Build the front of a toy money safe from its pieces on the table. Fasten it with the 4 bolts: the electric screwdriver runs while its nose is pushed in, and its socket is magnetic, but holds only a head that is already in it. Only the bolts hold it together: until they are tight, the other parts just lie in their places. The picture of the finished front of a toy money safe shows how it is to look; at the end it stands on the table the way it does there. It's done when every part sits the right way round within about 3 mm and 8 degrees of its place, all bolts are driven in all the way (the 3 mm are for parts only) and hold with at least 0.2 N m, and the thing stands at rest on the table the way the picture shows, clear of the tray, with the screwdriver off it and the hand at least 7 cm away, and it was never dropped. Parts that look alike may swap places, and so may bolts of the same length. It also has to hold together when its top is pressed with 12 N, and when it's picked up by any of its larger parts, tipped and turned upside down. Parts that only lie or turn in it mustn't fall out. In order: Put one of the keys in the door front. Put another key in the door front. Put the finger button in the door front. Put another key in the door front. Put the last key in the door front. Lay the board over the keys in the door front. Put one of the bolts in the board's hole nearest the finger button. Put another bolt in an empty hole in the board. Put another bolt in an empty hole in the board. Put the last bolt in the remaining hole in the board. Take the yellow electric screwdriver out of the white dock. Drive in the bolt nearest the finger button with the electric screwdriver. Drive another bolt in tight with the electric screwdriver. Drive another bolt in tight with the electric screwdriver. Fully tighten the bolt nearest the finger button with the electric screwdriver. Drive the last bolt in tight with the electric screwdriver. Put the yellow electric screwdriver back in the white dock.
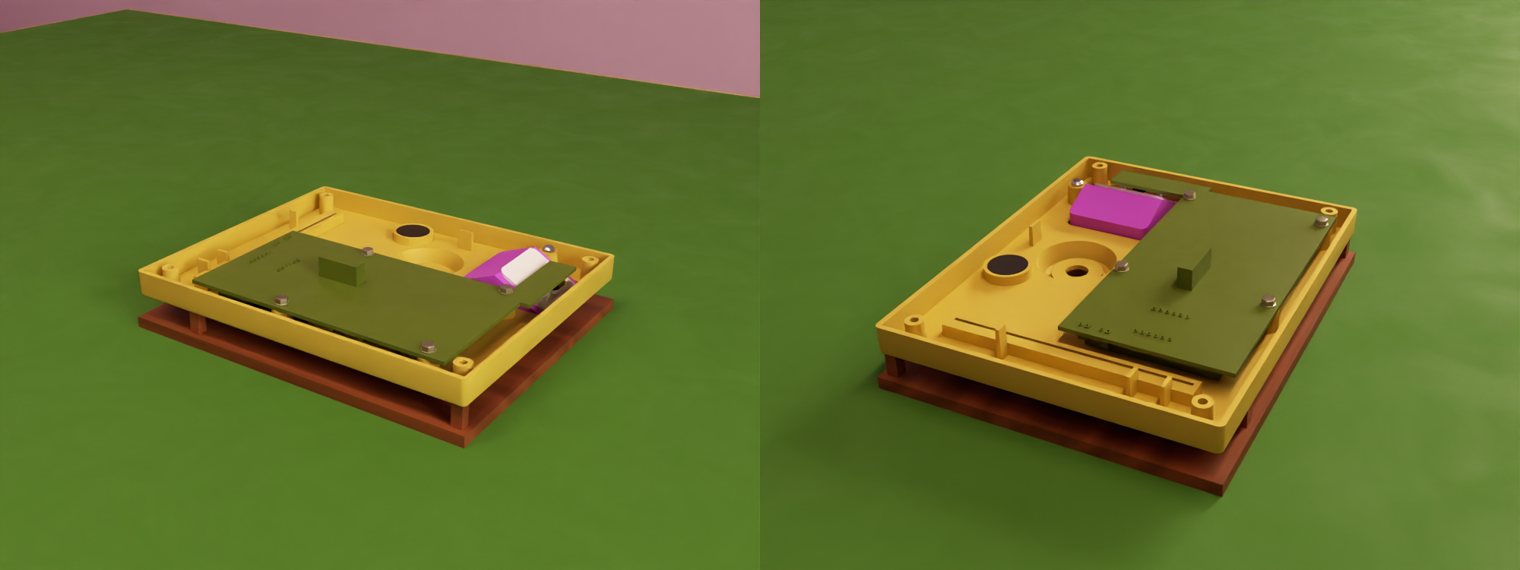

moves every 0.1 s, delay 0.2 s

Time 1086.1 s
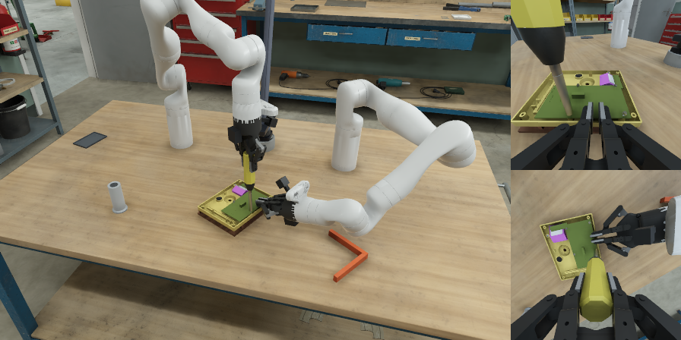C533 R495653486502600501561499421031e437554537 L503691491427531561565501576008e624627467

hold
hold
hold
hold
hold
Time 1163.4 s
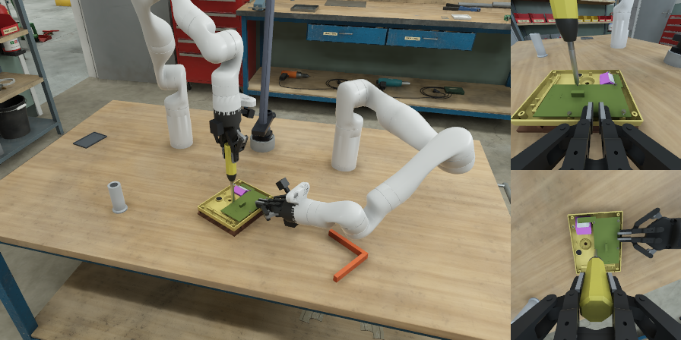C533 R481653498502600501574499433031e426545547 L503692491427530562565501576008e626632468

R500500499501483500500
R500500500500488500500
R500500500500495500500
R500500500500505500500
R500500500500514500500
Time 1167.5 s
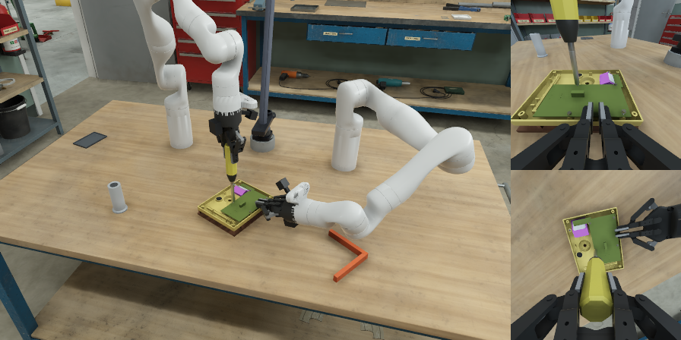C533 R481653498502600500561499421031e427545548 L503692491427530562565501576008e626632468

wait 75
R500500500
R500501500
R500503500
R500505500
R500507500
R499508500
R499508500
hold
R500507500
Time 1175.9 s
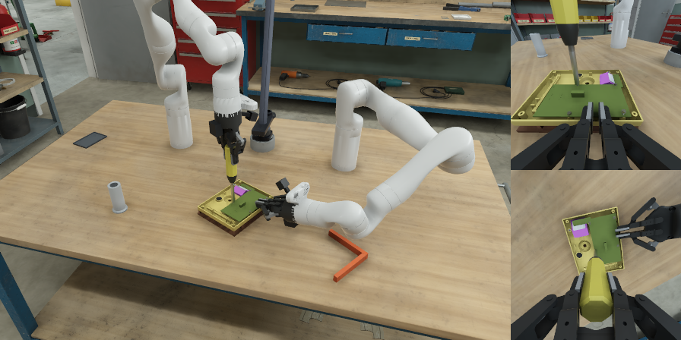C533 R481654497502600500561499421031e427545547 L503692491427530562565501576008e626632468

hold
R500508500
hold
R499508500
hold
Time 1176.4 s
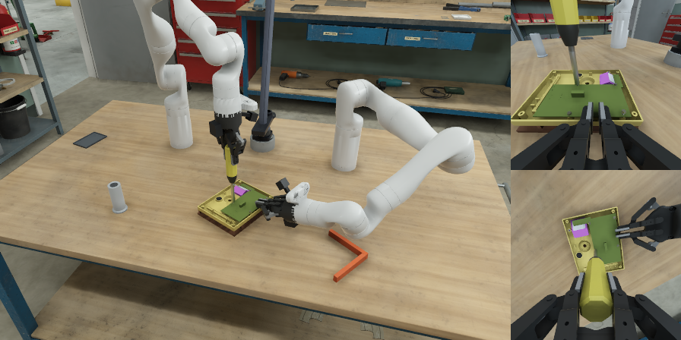C533 R481654497502600501561500421031e427545547 L503692491427530562565501576008e626632468

R499509500
hold
hold
hold
hold
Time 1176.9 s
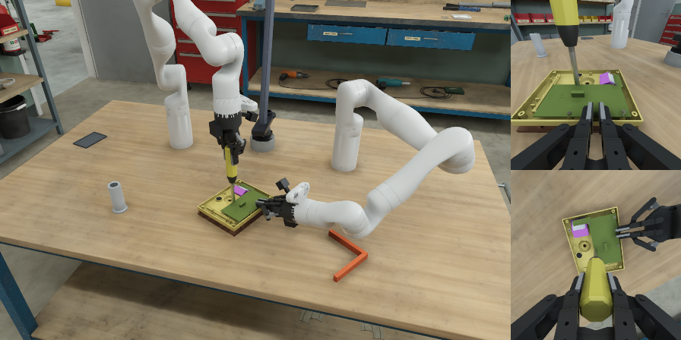C533 R481654497502600501561500421031e427545547 L503692491427530562565501576008e626632468

hold
hold
hold
hold
hold
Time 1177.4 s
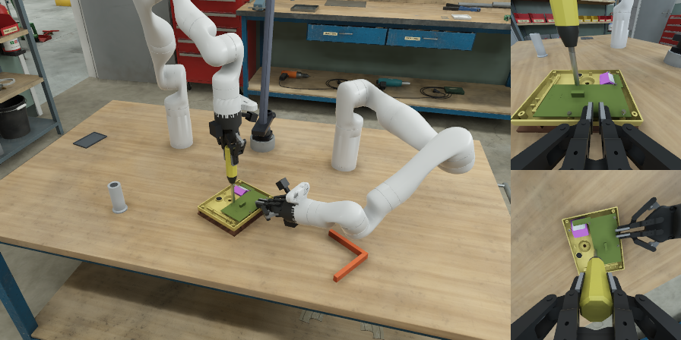C533 R481655497502600501561500421031e427545547 L503692491427530562565501576008e626632468

hold
hold
hold
hold
hold
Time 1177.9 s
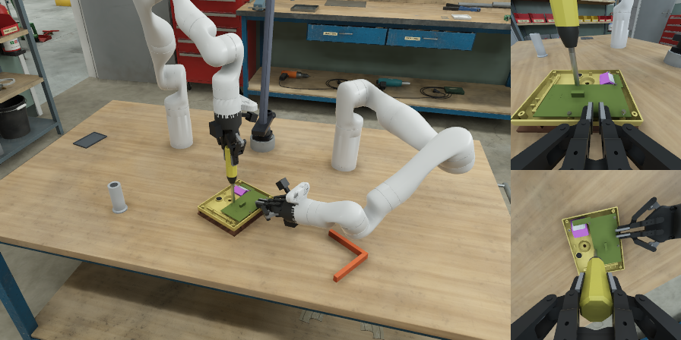C533 R481655497502600501561500421031e427545547 L503692491427530562565501576008e626632468

hold
hold
hold
hold
hold
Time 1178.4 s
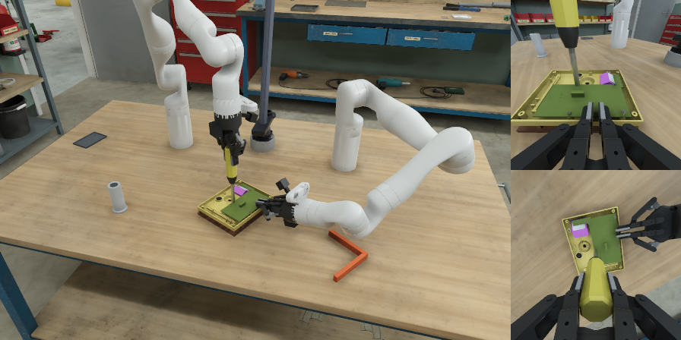C533 R481655497502600501561499421031e427545547 L503692491427530562565501576008e626632468

hold
hold
hold
hold
hold
